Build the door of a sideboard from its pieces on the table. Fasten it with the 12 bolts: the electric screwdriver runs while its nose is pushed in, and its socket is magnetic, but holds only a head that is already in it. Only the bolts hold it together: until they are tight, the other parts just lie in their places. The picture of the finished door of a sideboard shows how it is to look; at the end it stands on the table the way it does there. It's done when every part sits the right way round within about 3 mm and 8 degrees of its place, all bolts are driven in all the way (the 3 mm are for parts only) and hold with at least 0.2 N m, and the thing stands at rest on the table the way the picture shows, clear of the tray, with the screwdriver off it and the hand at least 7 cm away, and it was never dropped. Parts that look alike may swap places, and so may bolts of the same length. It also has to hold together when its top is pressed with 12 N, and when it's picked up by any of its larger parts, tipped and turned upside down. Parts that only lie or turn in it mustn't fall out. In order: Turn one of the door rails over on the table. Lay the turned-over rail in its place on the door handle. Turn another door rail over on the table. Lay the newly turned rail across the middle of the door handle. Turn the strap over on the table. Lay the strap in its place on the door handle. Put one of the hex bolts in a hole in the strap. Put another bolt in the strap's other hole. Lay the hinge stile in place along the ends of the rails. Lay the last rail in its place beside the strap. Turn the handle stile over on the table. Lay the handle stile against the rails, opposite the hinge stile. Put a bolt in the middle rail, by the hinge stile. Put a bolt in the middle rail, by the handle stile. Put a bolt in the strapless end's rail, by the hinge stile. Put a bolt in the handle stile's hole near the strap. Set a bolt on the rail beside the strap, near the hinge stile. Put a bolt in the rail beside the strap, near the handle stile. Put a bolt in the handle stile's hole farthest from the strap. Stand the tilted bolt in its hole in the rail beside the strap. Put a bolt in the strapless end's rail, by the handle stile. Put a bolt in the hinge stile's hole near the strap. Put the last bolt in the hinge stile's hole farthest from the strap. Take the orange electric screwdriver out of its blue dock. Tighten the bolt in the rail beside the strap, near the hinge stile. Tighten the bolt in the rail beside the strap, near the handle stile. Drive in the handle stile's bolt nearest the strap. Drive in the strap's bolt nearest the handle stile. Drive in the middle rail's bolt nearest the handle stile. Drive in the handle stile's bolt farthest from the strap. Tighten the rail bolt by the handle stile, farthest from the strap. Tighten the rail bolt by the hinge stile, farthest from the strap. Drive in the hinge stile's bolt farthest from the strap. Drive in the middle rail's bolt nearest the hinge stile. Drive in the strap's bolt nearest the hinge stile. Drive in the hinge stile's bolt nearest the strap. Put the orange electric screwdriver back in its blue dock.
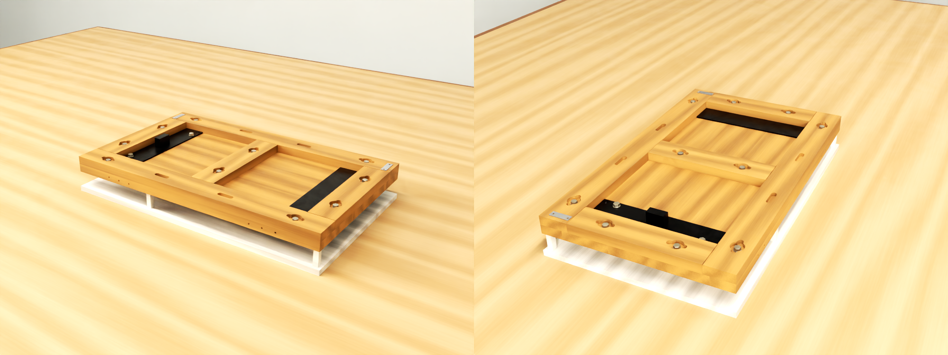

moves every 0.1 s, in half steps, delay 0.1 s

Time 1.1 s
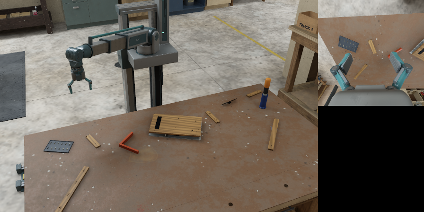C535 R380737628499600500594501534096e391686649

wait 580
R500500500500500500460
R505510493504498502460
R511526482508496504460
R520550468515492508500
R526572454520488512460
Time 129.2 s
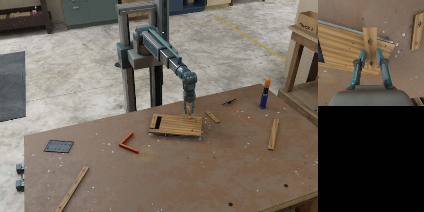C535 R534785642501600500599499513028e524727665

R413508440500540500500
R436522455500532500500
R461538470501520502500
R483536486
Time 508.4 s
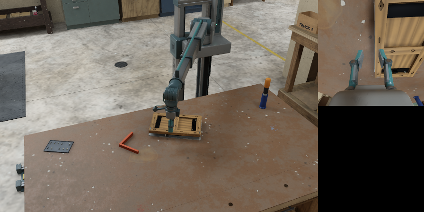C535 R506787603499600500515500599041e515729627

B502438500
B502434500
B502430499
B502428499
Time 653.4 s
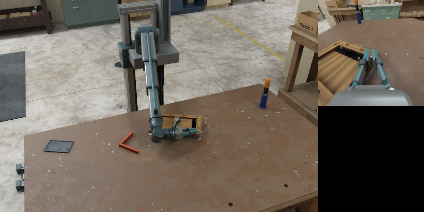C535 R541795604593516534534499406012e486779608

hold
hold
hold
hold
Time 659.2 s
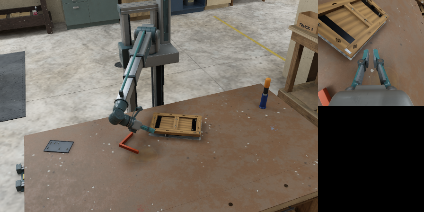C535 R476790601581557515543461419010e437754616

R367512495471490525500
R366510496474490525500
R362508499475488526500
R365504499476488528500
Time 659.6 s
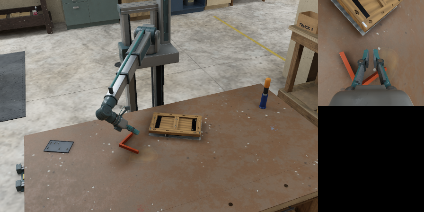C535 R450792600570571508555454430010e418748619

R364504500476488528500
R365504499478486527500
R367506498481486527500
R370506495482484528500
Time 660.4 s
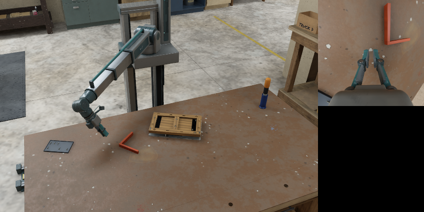C535 R408793599545589500578461451010e394740621

R363506496489482530500
R360506496491480529500
R361504497493480529500
R360504499495480528500
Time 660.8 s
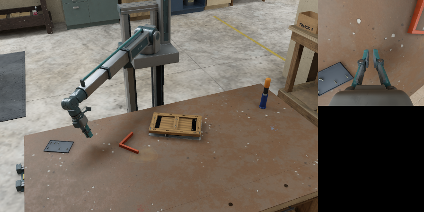C535 R382794598528596499589473464010e378738621

R359504501498480528500
R359508501499480530500
R362510502499478530500
R374514500499480527500
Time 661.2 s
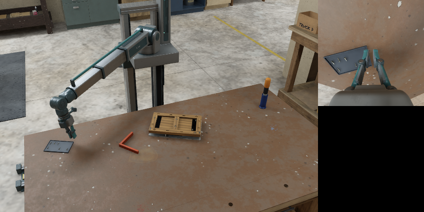C535 R361795598514599500595486473010e367737620

R385516498499482524500
R415526496500486518500
R448536497500492513500
R476534499
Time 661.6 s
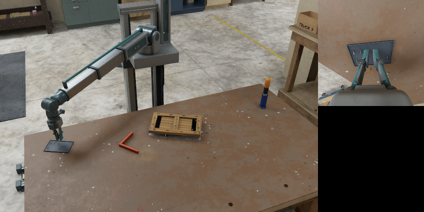C535 R342799598501600500599499484010e355740618

hold
hold
hold
hold
hold
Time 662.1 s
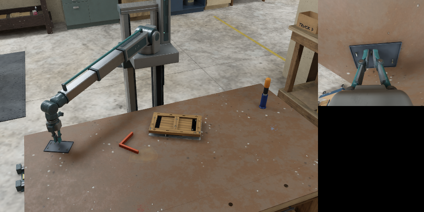C535 R341801598499600500599501484010e355742618

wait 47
R500506503500496500500
R500512506500492500500
R501516507499492498500
R501516504499494498500
R501514502
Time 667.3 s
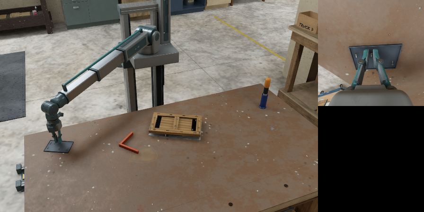C535 R341803598500600500599500487010e355744619

R502512499
R502510499
hold
hold
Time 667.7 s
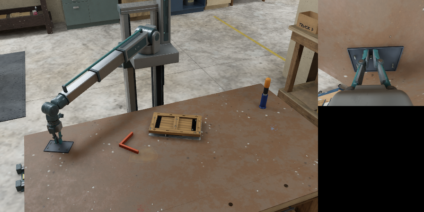C535 R341805599500600500599500488010e355746619

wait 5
R500502500500500500495
R500502500500500500495
R500502500500500500495
hold
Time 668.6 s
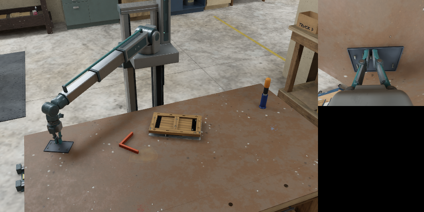C535 R341805599500600500599500488006e355746619

hold
hold
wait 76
R500494500
R500476500
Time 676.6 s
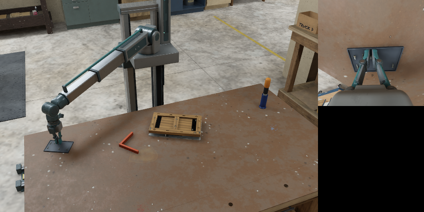C535 R341805599500600500599500488006e355746619

R515462503501494504500
R549460508506486510500
R587470516510478518500
R613482519514472522500
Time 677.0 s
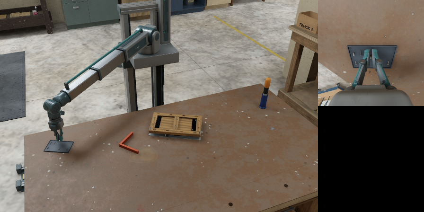C535 R348799600495600502600505495006e363740619

R624488523515468527500
R627490523516466528500
R629492525516466528500
R630492526515466527500
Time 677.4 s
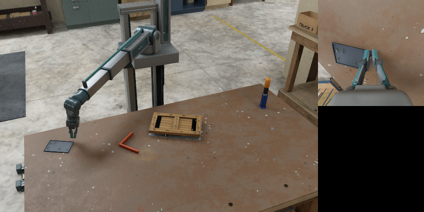C535 R369797604478597508597520515006e392740621

R631492525516466525500
R633490524516466525500
R633490521516466525500
R632494519515466527500
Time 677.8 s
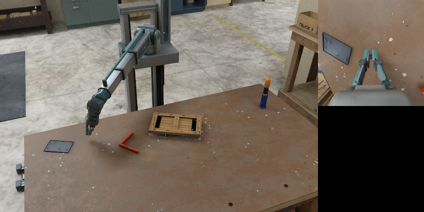C535 R389796607464593511589531533006e413740624

R629494519515466527500
R626494519515466527500
R625492520515468527500
R626494522515468527500
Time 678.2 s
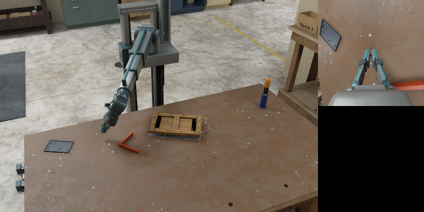C535 R411794611447585509575540553006e441743629

R626494522516468525500
R627494523516466525500
R627492523516466525500
R629490522515466527500
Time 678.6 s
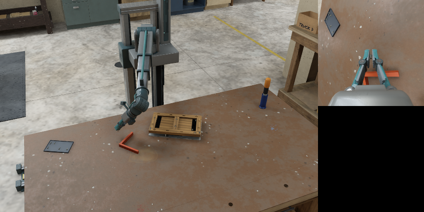C535 R432793614434575505556545570006e466746635

R629490519515466527500
R631490518515466527500
R632492519515466527500
R633494521515466527500
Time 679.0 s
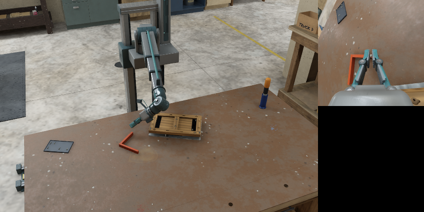C535 R454792618422563496533546583006e491750643

R632496522515468527500
R632494522516468525500
R629492522516468525500
R629488522516466525500
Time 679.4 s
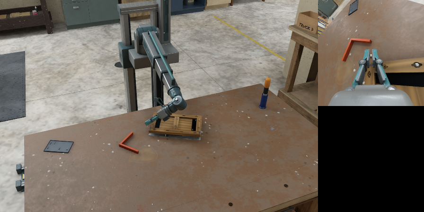C535 R477791622415551486509541591006e514755652

R627486520514466525500
R629486516514466525500
R631486515515466527500
R631486518515466527500
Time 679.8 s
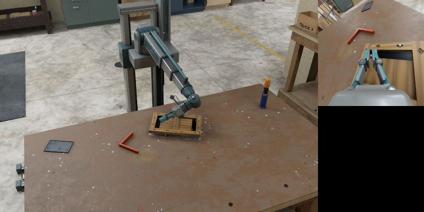C535 R499788625412539472485533593006e534759661

R630486521515466527500
R630486521515468527500
R632488516515468527500
R634492515515466527500
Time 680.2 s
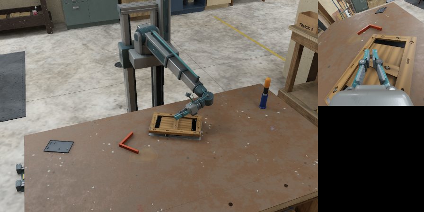C535 R524786629414527456460519590006e558763673

R634496515515466527500
R632498519515466527500
R619504517515470524500
R594516515511476519500
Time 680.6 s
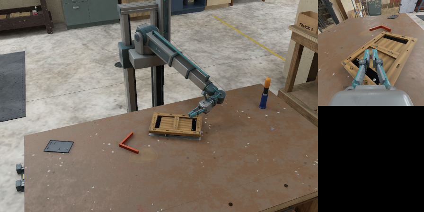C535 R544785632420519444443505582006e571766680

R563528509508484512500
R535538507
R517536504501496502500
R505526503
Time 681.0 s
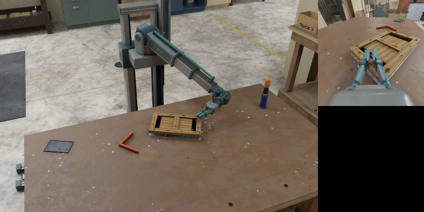C535 R555791634424516437436498577006e580773685

hold
hold
hold
hold
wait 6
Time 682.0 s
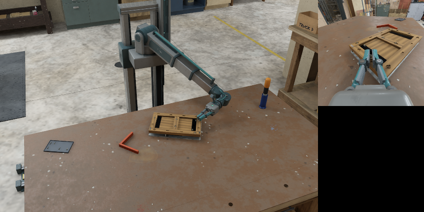C535 R555792634424516437436498577006e580775686

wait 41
R503504500503500503500
R505508503506500508500
R507512505
R503512503
R500510500
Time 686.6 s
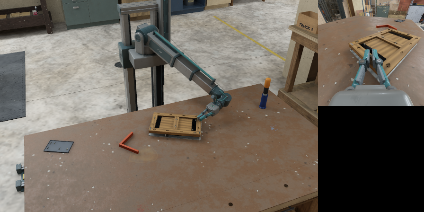C535 R556794634424515437436493576006e582776686

hold
hold
hold
hold
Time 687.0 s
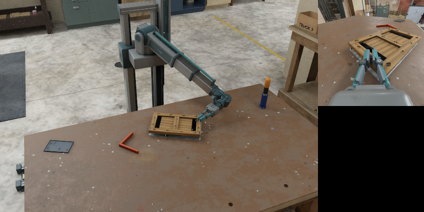C535 R556794634424515437436493576006e581777686

hold
hold
hold
hold
hold
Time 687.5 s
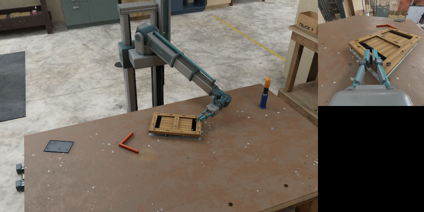C535 R556794634424515437436493576006e581777686

hold
hold
hold
hold
hold
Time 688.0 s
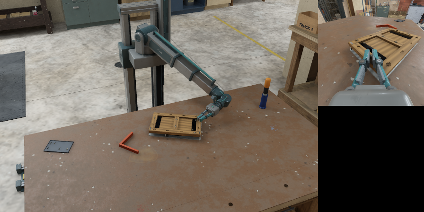C535 R556794634424515437436493576006e581777686

hold
hold
R501502502
hold
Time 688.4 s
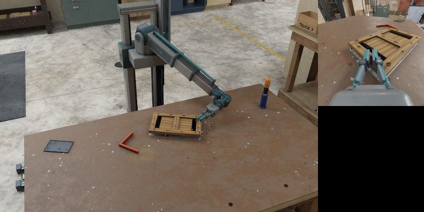C535 R556794634424515437436493576006e581777686

R500502503502500499507
hold
hold
hold
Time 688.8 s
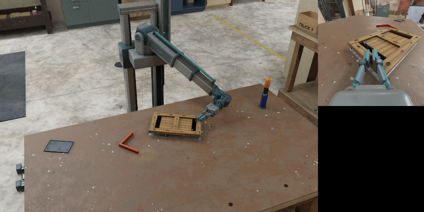C535 R556795635424516437436493576011e581777686

R500498500
R500486497
R502470496498500501500
R500460497
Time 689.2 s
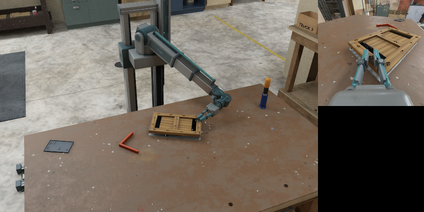C535 R556794635424516437436493576013e581776686

R499460498
R499472498
R499484498
hold
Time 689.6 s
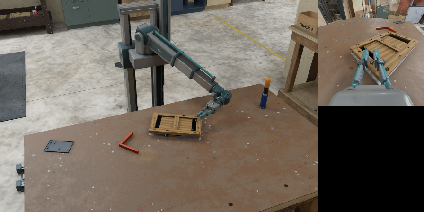C535 R556788634424515437436493576013e581771686

hold
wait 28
R500500500500500500503
R483502496497504497503
R459502492495510494503
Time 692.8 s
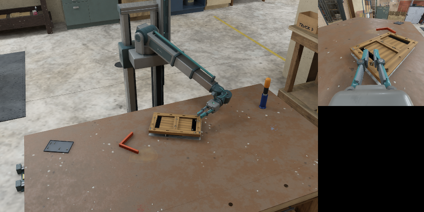C535 R556787634424515437436493576013e581771686

R426500490490518488496
R397496487487524482500
R378496486485528479500
R371496484483530477500
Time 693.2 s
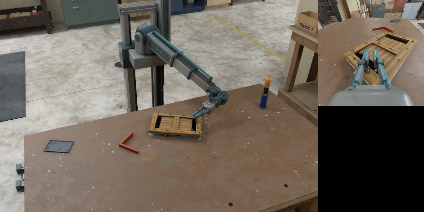C535 R546787632420517443442501582010e574770682

R371496481481532477500
R371494481481532477500
R369494482481534477500
R368496484482532476500
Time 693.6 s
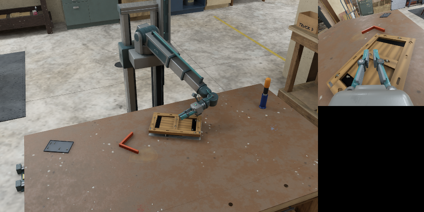C535 R524786629413523456459516590010e558766673

R368498484482532476500
R371498484482532476500
R372500485482532476500
R372502485481532477500
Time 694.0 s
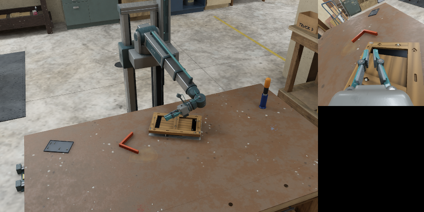C535 R501786626410532470480530593010e540761664

R369502485482532479500
R369498485482532479500
R368494484483532477500
R368492481482532476500
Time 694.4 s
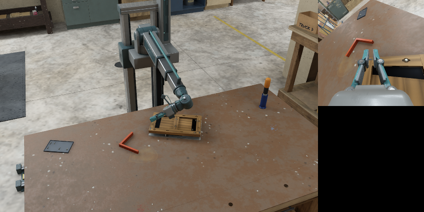C535 R479786623411542483502542591010e521756655

R368496478482532476500
R368498478481532477500
R370500479481532477500
R369500482481532477500
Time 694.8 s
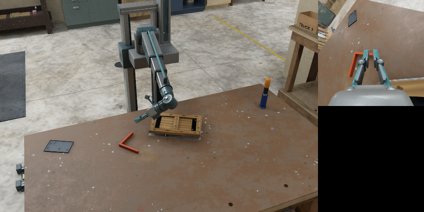C535 R457785620415553495526549584010e499750646

R371502481482532476500
R371506481482532476500
R371510478482532479500
R370512479482532479500
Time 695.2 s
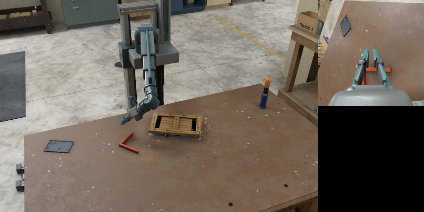C535 R434785616424565504548552571010e476745639

R370512479482532479500
R371510481482532476500
R369510482482532476500
R367510479481532477500
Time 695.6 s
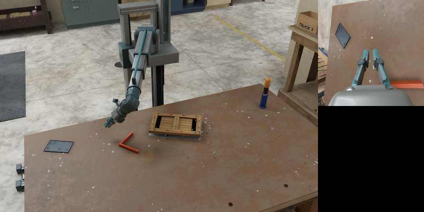C535 R412787613434575510567551555010e452742631

R366510478481532477500
R368508478481532477500
R373510480481532477500
R374512481481532477500
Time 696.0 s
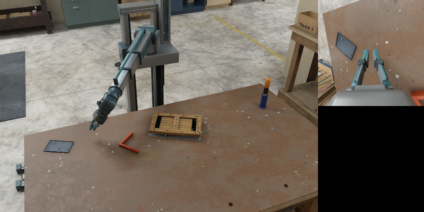C535 R390789609448584513582545535010e425739626

R371514484483532477500
R367512482483532477500
R367514479482532476500
R371514475481532477500
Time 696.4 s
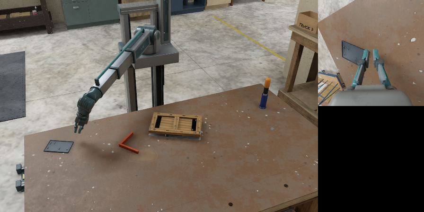C535 R368791606462592512592536514010e398737622

R371514475481532477500
R370510479481532477500
R377512481482530479500
R389518481484526482500
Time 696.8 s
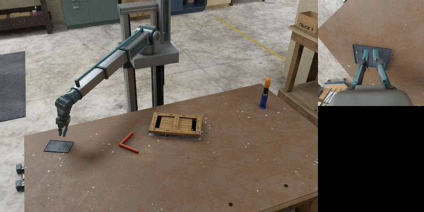C535 R346794602477597507597523493010e371737619

R422530485488520486500
R454542492
R482538500
hold
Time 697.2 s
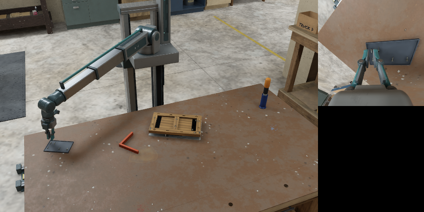C535 R330799599488599502597513478010e351742618

R500508500500500500500
hold
R500500500
hold
hold
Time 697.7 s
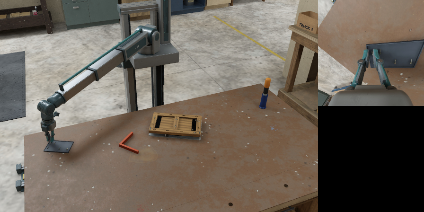C535 R330801599488599502597512478010e351743618

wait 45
R501506502
R503514503
R504520502
R503522500
R502516499500498500500
